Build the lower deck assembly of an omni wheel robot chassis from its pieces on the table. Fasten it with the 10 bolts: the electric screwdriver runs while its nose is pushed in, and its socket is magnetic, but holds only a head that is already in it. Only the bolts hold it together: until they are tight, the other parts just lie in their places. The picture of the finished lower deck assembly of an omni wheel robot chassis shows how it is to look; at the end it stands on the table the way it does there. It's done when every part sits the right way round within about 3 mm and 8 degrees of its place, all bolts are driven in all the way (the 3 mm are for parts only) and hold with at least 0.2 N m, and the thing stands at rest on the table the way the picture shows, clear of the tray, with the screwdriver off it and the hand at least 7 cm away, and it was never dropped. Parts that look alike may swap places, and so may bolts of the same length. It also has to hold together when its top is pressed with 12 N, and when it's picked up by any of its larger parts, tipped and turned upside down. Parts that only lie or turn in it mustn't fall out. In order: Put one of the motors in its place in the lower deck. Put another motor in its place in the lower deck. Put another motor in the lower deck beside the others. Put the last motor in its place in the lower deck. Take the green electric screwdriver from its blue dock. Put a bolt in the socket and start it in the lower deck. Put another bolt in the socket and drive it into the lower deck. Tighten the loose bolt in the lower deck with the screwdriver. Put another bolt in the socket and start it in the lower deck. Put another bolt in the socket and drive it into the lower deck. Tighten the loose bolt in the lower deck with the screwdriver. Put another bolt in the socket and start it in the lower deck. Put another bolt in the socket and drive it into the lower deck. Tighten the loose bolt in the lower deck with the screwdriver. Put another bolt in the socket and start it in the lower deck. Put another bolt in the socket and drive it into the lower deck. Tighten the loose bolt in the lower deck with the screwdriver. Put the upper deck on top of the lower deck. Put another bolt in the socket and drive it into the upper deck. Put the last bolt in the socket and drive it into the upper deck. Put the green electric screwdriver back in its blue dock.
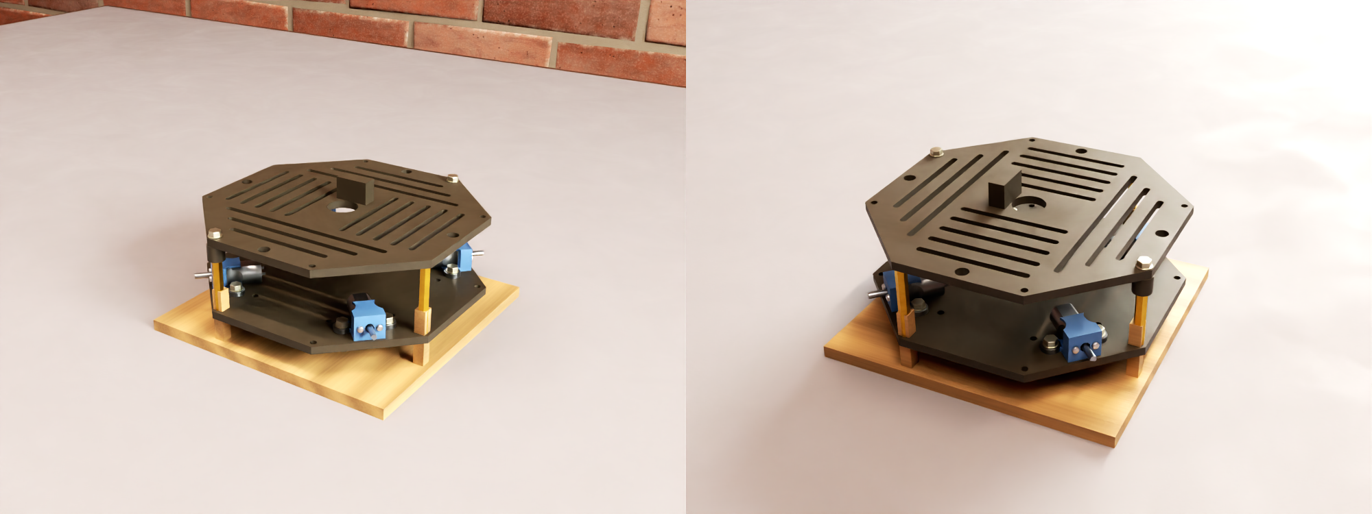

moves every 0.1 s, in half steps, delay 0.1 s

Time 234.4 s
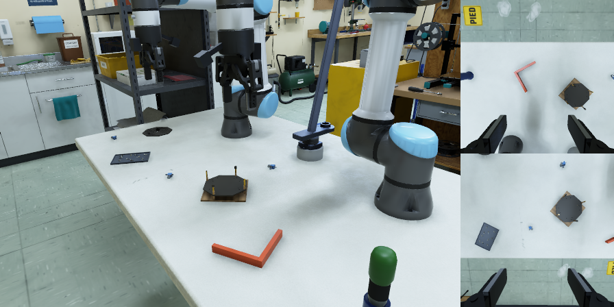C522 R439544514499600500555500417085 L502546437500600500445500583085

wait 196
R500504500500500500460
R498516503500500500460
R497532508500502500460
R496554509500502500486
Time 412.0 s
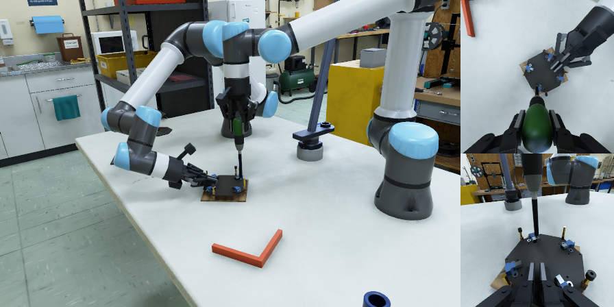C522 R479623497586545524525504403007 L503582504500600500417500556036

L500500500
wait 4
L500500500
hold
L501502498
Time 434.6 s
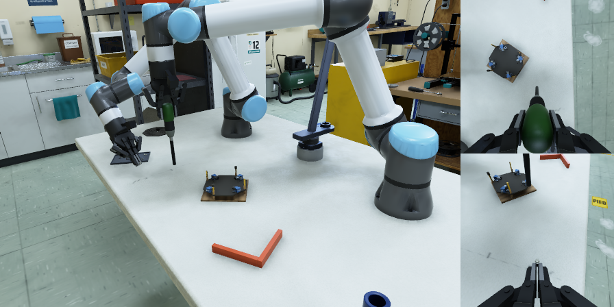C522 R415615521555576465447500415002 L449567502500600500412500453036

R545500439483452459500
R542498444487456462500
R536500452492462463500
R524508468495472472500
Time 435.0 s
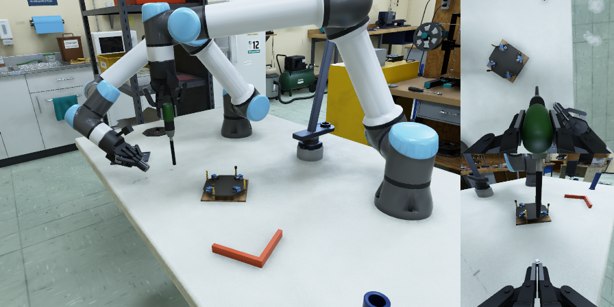C522 R424614508583553482479500402002 L449567502500600500412500453036

R518518481497484483500
R527516489498494492500
R542512492 L500498500
R561504493
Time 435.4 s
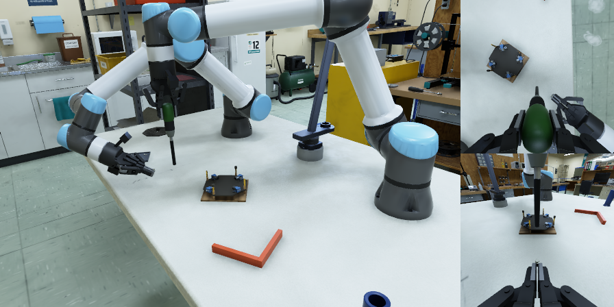C522 R430617504590543490489500401002 L449567502500600500412500453036

R573500493
R563498493
R542500495
R518500498
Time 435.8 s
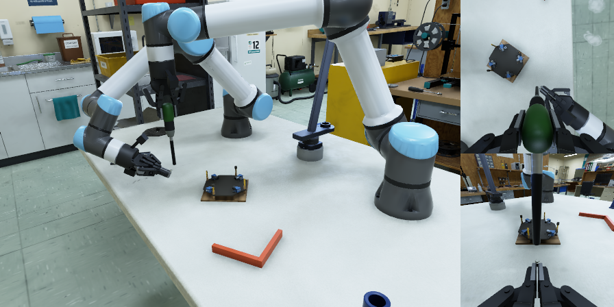C522 R444617503590543490489500401002 L449567502500600500412500453036

hold
hold
hold
hold
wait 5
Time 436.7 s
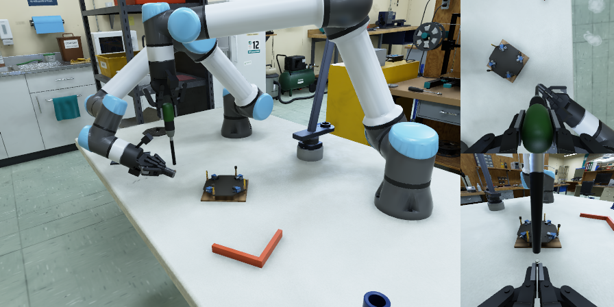C522 R446617503590543490489500401002 L449567502500600500412500453036

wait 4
L500500500
L500506500
L500512500
L500514500
L500512500
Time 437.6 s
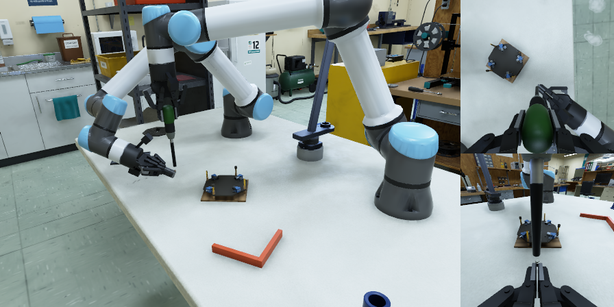C522 R446617502590543490489500401002 L449570502500600500412500453036

R500498500 L500510500
L500508500
L500504500
L500502500
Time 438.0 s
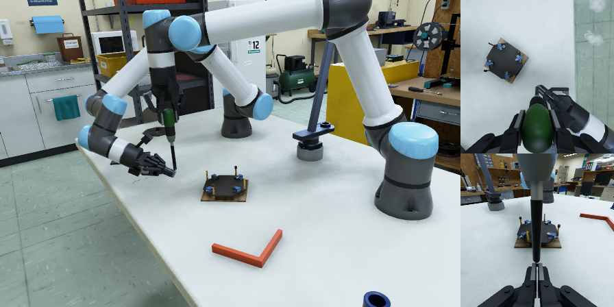C522 R446617502589543490489500401002 L449572502500600500412500453036

L500502500
L498502499500504500500
L498500499500520500500
L500500500500536500500
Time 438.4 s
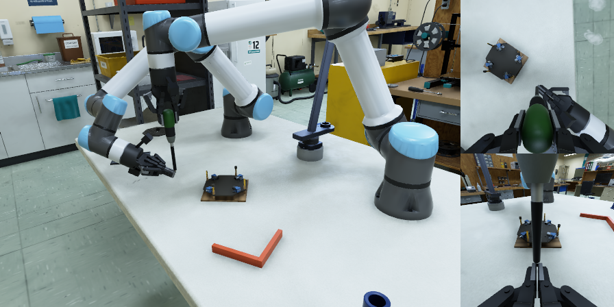C522 R446617502589544490489500401002 L449572502500600500409500459036

L502500501500542500500
L502500501500546500500
L500500500500546500500
L500500500501544498500
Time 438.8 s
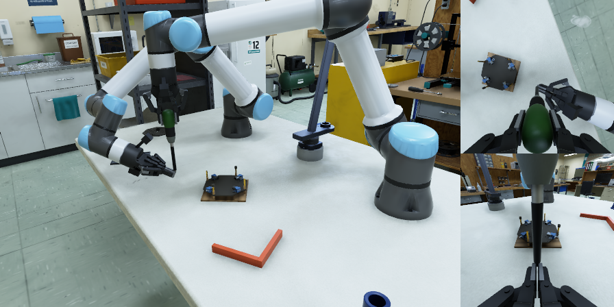C522 R446617502590543490489500401002 L449572502500600500400500492036

L501498498501544498500
L501498498501544498500
L500498500501544498500
L500498500501546498500
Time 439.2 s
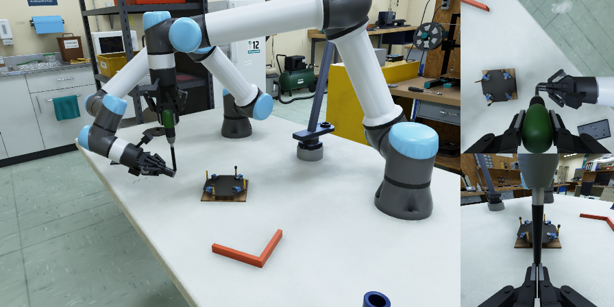C522 R446617502590543490489500401002 L449572502500600501403500526036

L502498501500544500500
L500498500500544500500
L500498500501546498500
L500500500501544498500
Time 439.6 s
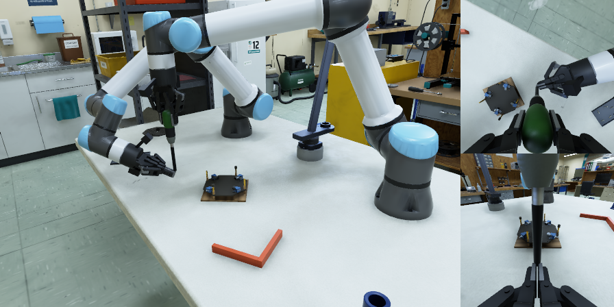C522 R446617503590543490489500401002 L449572502500600501418500558036

L500500500500544500500
L500498500500544500500
L500498500501544498500
L500500500500542500500
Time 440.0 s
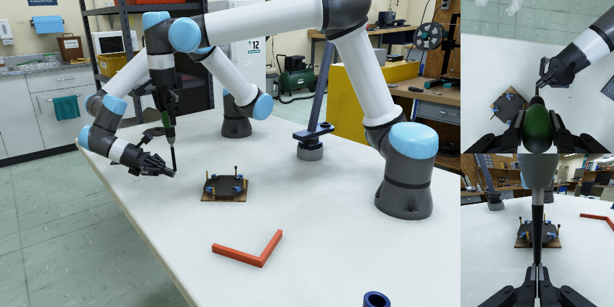C522 R446617503590543490489500401002 L449572502501600501443500582036

L500500500500526500500
L500500500
hold
hold
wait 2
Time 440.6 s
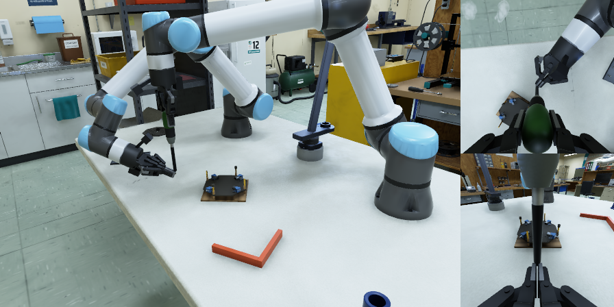C522 R446617502589544490489500401001 L449573502501600501452500588036

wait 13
R500500500500500500514
hold
R500500500500500500495 L500496500
L500482500
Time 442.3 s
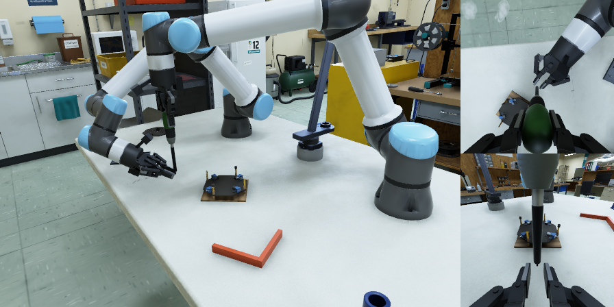C522 R446617502589544490489500401014 L449573502501600501452500588036

L506474502
L522478503500494500500
R503500500500498500500 L543490505500488500500
R515498493502492501500 L568498508500482500500
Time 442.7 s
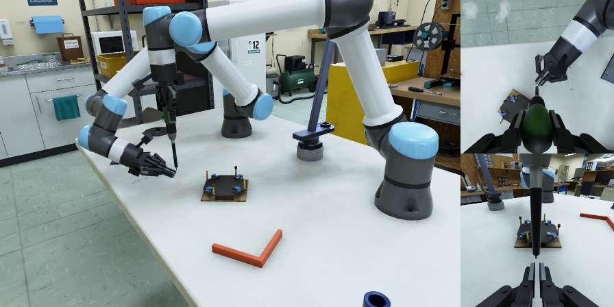C522 R446617502589544490489500401006 L453569502501600501449500586036

R529498486503482502500 L585502511500478500500
R549496475503472502500 L594504512500474500500
R565496470506464502500 L601506512500472500500
R577496470505462503500 L601506512500472500500
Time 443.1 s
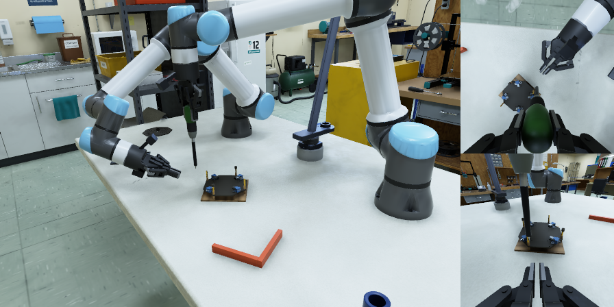C522 R454616498589545505505502400006 L472570505500600501435499576036

R583502479505466503500 L599504512498474499500
R584510495503480502500 L594504512499474497500
R578518510 L584510509501478498500
R560524515 L557522506501484498500
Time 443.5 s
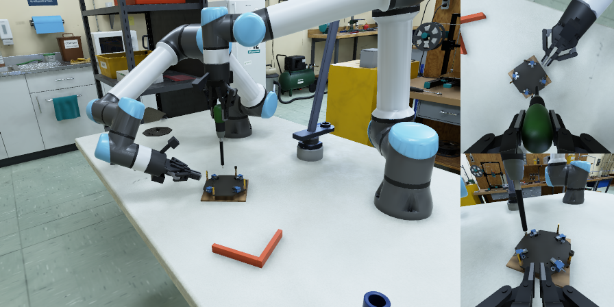C522 R474618496585546525525506403006 L495572508500600501420499560036

R542526512 L534532504498490499500
R521524508 L515536503
R510518502 L502528501500500500500
R504514501500500500500 L498514499
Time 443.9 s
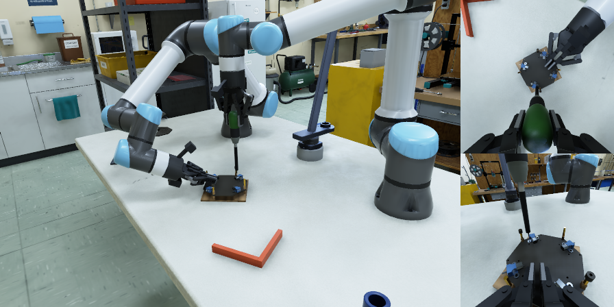C522 R480622498585546524525505403006 L500579508500600500417500556036

R503516502 L500502500
hold
hold
hold
